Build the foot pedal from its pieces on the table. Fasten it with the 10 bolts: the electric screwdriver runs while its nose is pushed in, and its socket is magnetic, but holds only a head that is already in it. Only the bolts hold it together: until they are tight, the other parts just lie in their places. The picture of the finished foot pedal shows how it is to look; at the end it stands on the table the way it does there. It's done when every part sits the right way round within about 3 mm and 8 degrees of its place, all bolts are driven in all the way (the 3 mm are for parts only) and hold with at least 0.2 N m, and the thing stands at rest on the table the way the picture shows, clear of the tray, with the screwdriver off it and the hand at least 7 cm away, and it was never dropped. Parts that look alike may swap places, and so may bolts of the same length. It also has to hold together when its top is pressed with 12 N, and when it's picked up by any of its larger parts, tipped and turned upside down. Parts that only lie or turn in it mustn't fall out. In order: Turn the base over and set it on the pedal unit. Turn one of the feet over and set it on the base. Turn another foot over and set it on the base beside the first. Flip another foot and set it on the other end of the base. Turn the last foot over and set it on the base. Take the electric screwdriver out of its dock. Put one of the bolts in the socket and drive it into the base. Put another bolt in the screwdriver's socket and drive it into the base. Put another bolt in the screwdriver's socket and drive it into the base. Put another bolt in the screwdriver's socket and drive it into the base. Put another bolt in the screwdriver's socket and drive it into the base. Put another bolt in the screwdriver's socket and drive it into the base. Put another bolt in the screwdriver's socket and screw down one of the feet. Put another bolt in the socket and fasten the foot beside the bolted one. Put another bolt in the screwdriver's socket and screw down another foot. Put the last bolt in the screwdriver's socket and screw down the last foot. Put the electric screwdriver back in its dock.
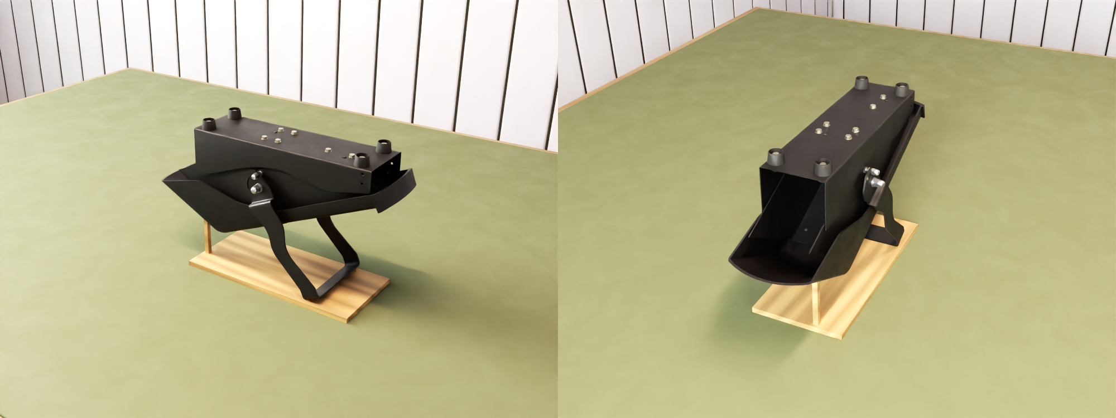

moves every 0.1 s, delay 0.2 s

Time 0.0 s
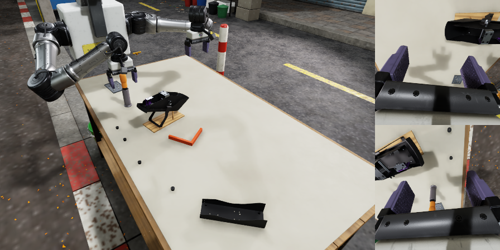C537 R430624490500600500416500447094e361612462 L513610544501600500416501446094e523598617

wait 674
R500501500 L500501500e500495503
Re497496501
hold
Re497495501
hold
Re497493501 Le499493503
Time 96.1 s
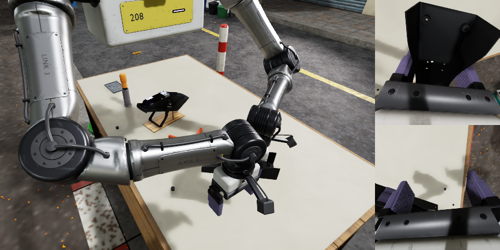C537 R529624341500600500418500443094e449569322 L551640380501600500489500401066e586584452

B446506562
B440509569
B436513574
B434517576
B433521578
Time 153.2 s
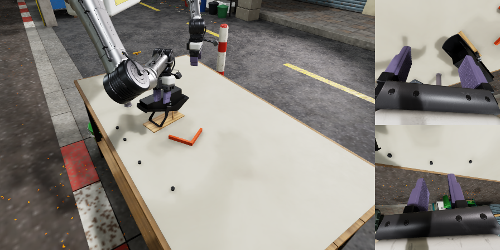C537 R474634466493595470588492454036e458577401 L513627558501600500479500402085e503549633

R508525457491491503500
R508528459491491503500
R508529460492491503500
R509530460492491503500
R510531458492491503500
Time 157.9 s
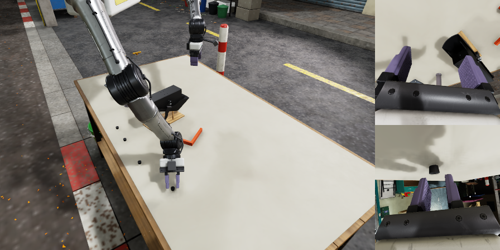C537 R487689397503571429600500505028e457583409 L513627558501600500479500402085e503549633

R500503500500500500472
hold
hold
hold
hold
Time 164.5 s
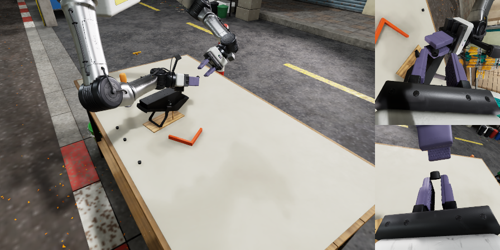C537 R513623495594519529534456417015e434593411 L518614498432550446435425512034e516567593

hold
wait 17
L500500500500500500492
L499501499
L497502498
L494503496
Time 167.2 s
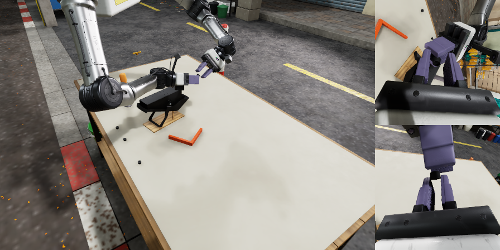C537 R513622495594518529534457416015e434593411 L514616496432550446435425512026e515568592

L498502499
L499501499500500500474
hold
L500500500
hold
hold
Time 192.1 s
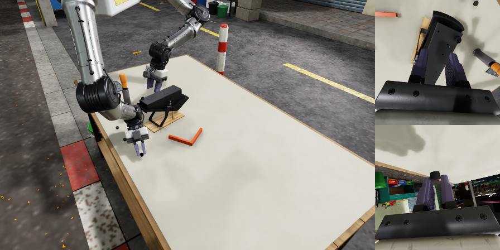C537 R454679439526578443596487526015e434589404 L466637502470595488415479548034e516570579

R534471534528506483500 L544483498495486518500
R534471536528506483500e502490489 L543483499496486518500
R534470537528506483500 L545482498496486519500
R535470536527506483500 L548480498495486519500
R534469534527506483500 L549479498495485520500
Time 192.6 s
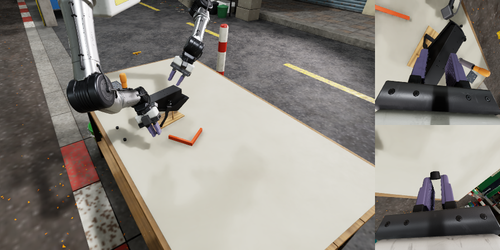C537 R470665455545586476589454502015e434584397 L487628501448581473416456531034e518565590

R533467534528506483500 L547479497495485519500e499500503
R534465533528506482500 L545480496496486518500
R534465533528506482500e498506506 L533485497497490513500
R533467533528506483500 L520491498498494508500
R532468532527506483500 L508496499
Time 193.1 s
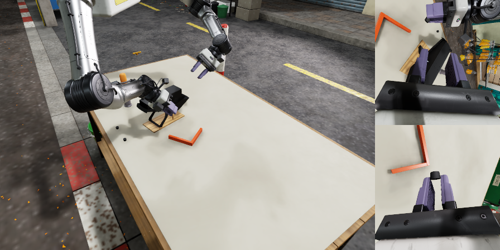C537 R488648473570571510569437465015e432583397 L512617499433556451430430514034e517564594

R532467531527506483500 L503499500500499501500
R532466530527506483500e499516523
R530467528526506485500
R522475521519504489500
R512486513511502493500 L499500500
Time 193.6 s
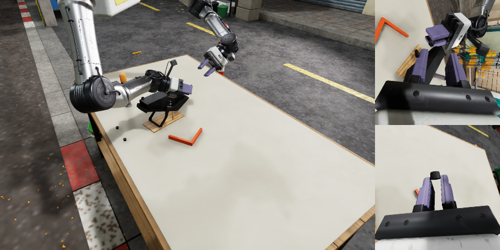C537 R506630489590535528543446428015e431590406 L518614498432550446435425512034e517565593

R505494505505501496500
R502498502
hold
hold
hold
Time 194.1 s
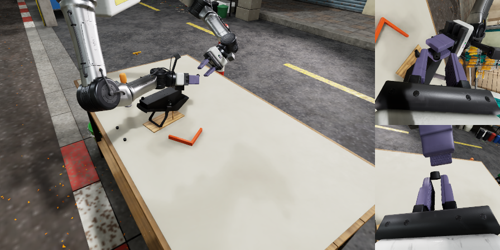C537 R513622495594517529534457417015e432594412 L518614498432551446435425512034e517565593

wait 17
L500500500500500500492
L499501499
L497503498
L494504496
L493505495
L493504495
L495503496
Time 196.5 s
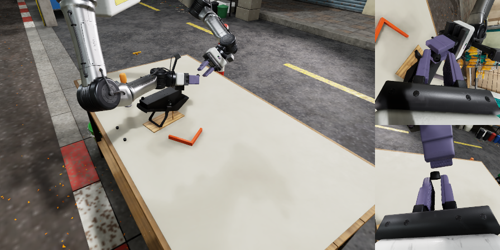C537 R513622495594518529534456417015e432594413 L516616497432551446435425512026e517566592

L496503497
L497503498
L498501498
L499500499500500500474
hold
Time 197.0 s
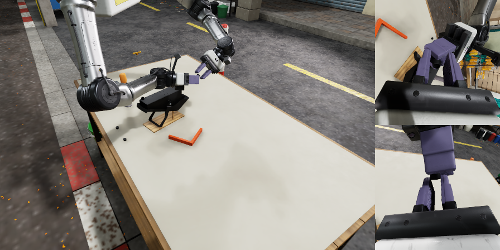C537 R513622495594518529534456417015e432594413 L514617496432551446435425512026e516567591

hold
hold
hold
hold
hold
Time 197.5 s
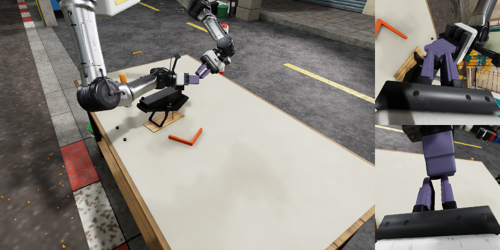C537 R513622495594518529534456417015e432594413 L513617495432551446435425512015e516567591

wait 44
R500500500500501500514
R500500500500501500513
R500500500500500500500
L500500500
hold
hold
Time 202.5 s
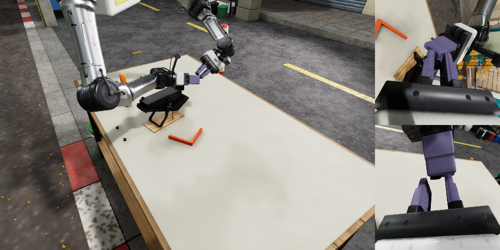C537 R513622495594518529534456417028e432594413 L513617495432551446435425512014e516567591

R499501499
R497503497 L502499501
R494505494 L503497503
R489509490 L506494506500501499500
R484511488499499500508 L502496507500503497500
R479511487496498500500 L490502505502506492500
R472508488490495499500e489491483 L476509501503510487500e505492500
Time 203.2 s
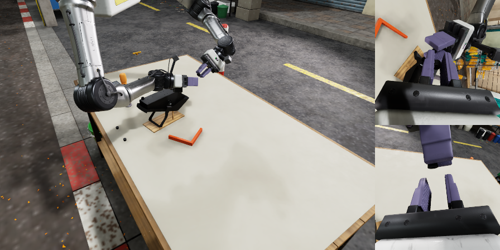C537 R510625493594518529534457416028e429594411 L515616497432551447434425512014e516566592

R463505490482491498500 L465513498504513484500
R457503492475488497500 L459516497505515481500
R452503494472487497500 L454519497505516479500
R452503494472486497500e488484479 L453520498505516479500e507496481
R455501494473486497500 L455519498505515480500
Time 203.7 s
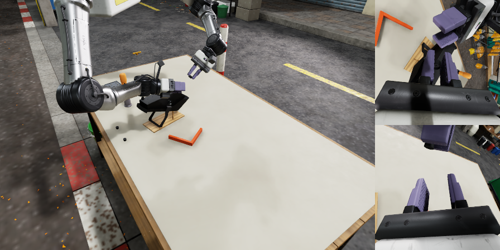C537 R493628487591524535542437435036e421588401 L502621498439569462421442522014e519563591

R458501494473487497500 L457517497505515480500
R456502494473487497500 L457516497505515480500
R455503493473487497500e490487487 L456517497505515480500
R454502493473486497500 L455518496505516480500
R454502493472486497500 L455517495505516479500
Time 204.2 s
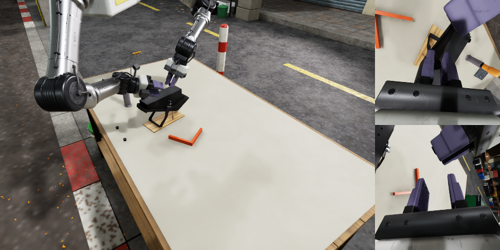C537 R469629484582540540548414486036e414581392 L478631497462591484414472543014e521564578

R452504493471486497500 L458516496505515480500
R457510493471486497500 L465515496504512483500
R468521495472486497500e495505504 L477515497503508489500
R478532496474487497500 L488515499502505493500
R484538497474487497500 L496514501
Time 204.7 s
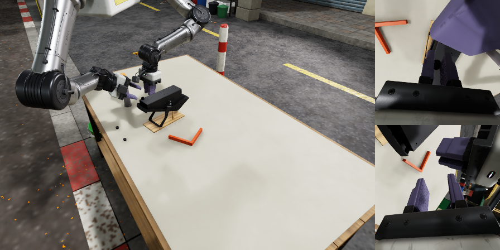C537 R444632481575556535541419543036e407576389 L456640495494600497423497564014e512572554

R483541496474487497500 L499512500
R483544495473487497500e503517519 L500508501
R484545496472486497500 L501504500
R485545497471486498500 L501501500
R484544497472487498500
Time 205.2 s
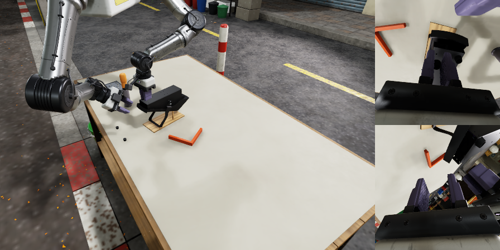C537 R433652479571567522521450584036e407584396 L452647495500600499426501567014e508576550

R486540496475488498500
R490536496480490498500 L500500500
R494529497487494499500
R497522499494498500500e503509515
R499514500
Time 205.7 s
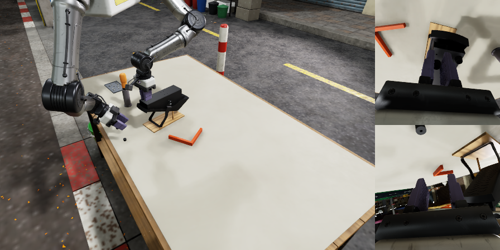C537 R426674477571570505498494600036e406593410 L453647495500600499426501567014e508576550

R500508500
hold
hold
R501500500
hold
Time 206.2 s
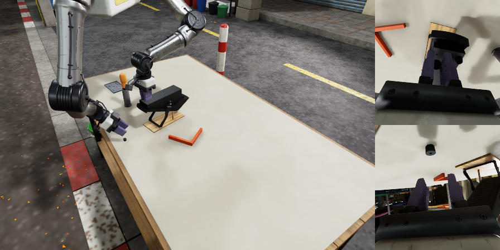C537 R425681477571571503496500600036e407596415 L452647495500600499426501567014e508576550

hold
hold
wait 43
R500500500499499500492
R500501500 L500501500
R500502500500500500500 L500502500
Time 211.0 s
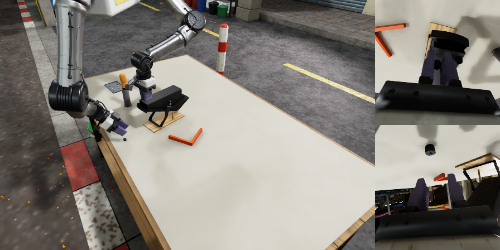C537 R426681477571571503496500600036e407596415 L453647495500600499426501567014e508576550

R500506500 L500505500
R501511500 L500508500
R501513499 L500509500
R500514498 L500508500
R500513498 L499506500
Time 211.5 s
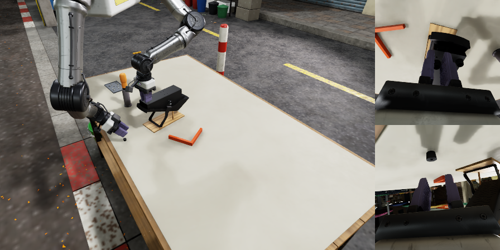C537 R426684477571571503496500600028e408597416 L453650495500600499426501567014e507577550

R500510499 L499505501
R500508500 L500504501
R500506500 L500503500
R500505501 L500502500
R500503500500500500472 L500502500500500500514
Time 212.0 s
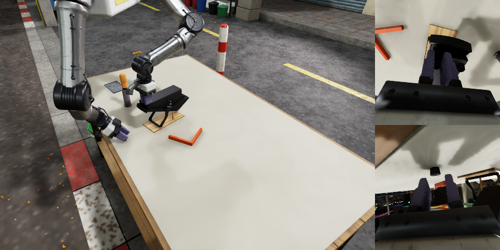C537 R426690476571571503496500600028e408599420 L452653495500600499426501567014e506578550

R500502500 L500501500500500500510
hold
hold
hold
hold
